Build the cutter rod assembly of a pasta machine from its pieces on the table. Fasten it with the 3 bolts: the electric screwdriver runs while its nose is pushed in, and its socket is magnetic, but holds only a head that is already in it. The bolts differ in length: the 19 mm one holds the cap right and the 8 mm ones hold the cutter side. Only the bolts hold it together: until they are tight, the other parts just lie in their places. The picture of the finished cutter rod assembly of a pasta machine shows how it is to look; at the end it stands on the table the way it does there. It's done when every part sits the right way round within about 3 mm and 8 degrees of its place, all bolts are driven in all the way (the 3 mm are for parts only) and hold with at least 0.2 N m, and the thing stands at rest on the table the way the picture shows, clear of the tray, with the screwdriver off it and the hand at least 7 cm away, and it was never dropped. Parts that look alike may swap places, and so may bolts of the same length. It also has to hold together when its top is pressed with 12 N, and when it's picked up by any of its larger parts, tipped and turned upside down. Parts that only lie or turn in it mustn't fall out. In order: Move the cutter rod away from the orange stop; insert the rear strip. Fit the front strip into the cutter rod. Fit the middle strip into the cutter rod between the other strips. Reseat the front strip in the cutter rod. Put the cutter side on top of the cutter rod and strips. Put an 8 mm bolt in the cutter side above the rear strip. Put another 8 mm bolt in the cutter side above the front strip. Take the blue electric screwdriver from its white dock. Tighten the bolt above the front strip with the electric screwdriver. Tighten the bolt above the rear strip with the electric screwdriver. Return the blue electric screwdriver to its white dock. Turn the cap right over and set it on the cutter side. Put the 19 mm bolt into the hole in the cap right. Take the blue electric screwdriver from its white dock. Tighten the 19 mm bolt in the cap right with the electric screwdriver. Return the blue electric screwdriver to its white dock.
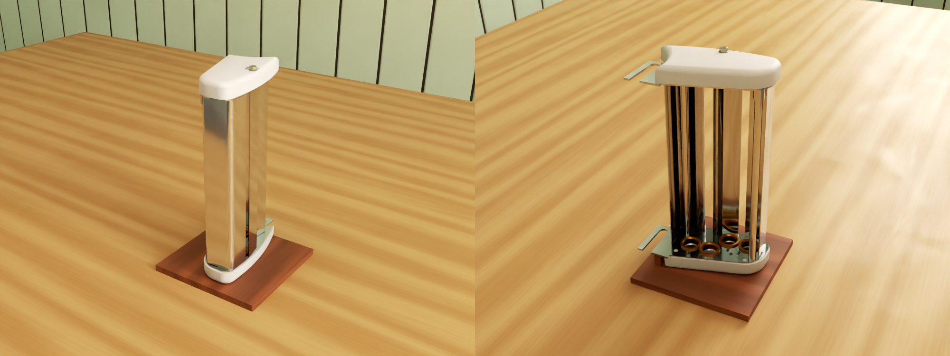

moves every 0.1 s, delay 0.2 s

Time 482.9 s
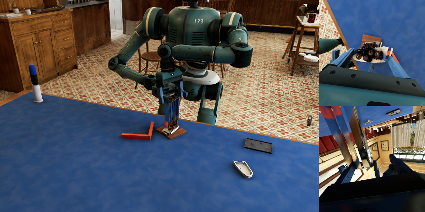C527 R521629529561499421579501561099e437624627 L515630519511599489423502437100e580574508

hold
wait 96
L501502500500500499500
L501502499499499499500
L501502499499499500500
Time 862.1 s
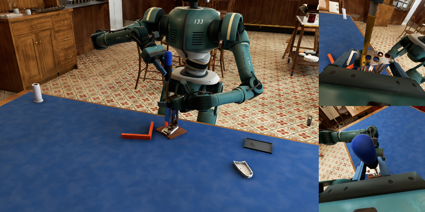C527 R510596518558565451436499424034e423580592 L509632524441534574578499563097e603617527

hold
hold
hold
hold
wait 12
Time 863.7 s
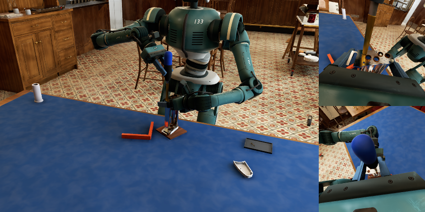C527 R510596518558565450436499424034e423580592 L509632524442534574578498562097e603617527

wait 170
L500512500499499498500
R499500499500500500500 L499501499500500500500
hold
hold
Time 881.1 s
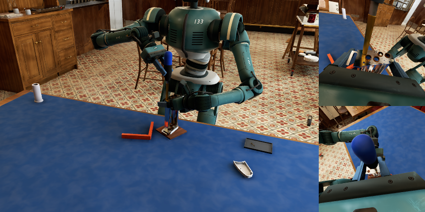C527 R510596518558565450436499424034e423580592 L509632524442534574578498562097e603617527

hold
hold
hold
hold
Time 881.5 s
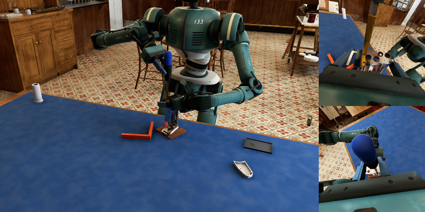C527 R510596518558565451436499424034e423580592 L509632524442534574578498562097e603617527

hold
hold
hold
hold
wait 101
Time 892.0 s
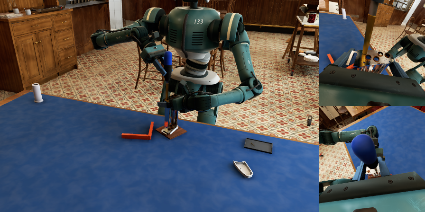C527 R510596518558565450436499424034e423580592 L509632524442534574578498562097e603617527

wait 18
L500502499
L500503499
L500504499
L500504500500499500500
hold
L500504499500498500500
hold
L499504499500497500500
hold
L499504500500497500500
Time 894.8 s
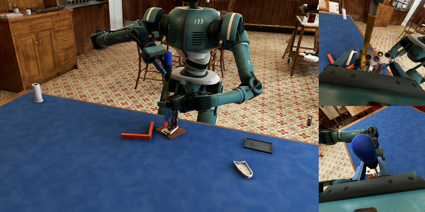C527 R510596518558565450436499424034e423580592 L509632524442534574578498563097e603617527

L499504500500496500500
hold
L499504500500496500500
hold
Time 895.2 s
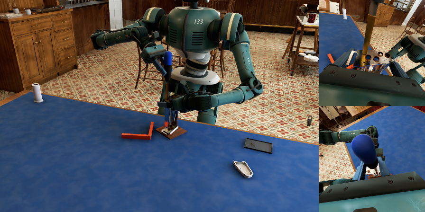C527 R510596518558565451436499424034e423580592 L509632524441534573577498563097e603617527

hold
hold
hold
hold
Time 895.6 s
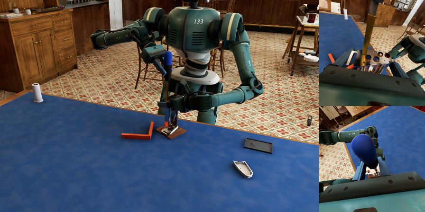C527 R510596518558565451436499424034e423580592 L509632524440534573577498564097e604617528

hold
hold
hold
hold
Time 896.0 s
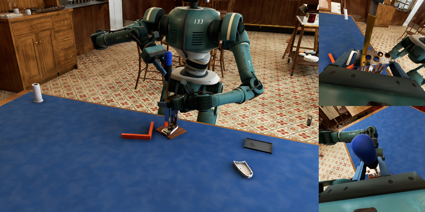C527 R510596518558565451436499424034e423580592 L509632524440534572577498564097e604617528

hold
hold
hold
hold
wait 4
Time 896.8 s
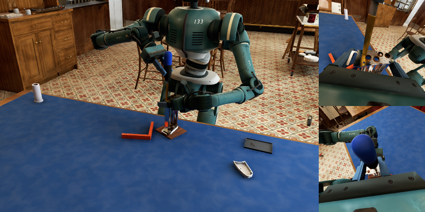C527 R510596518558565451436499424034e423580592 L509632524440534572576498565097e604618528

hold
hold
hold
hold
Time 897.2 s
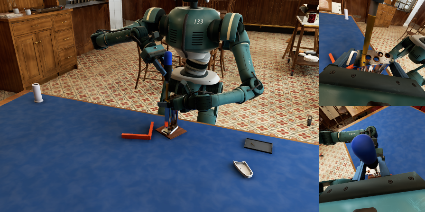C527 R510596518558565451436499424034e423580592 L509632524440534572576498565097e604618528

hold
hold
hold
hold
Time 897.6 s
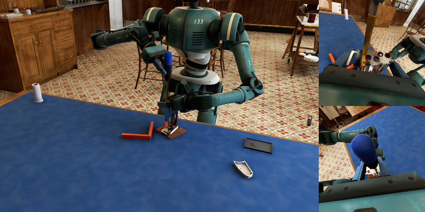C527 R510596518558565450436499424034e423580592 L509632524439534572576498565097e604618528

hold
hold
hold
hold
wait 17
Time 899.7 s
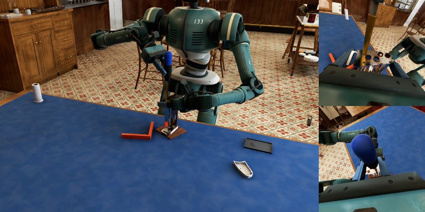C527 R510596518558565450436499424034e423580592 L509632524439534572576498565097e604618528

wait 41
L500504500500500500500
L501504500500501500500
R500500499
R500499499
hold
